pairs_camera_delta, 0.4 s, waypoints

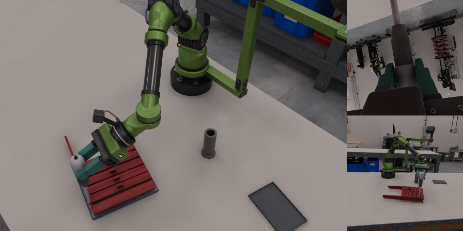R -234 131 847, -79 61 5, 46 64 -61, 35. Camera 910, 0 -68 -73

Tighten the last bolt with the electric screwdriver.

position x=-1 y=+4 z=+4 rotation rx=+0.1 ry=+0.2 rz=-0.2 grip=-34
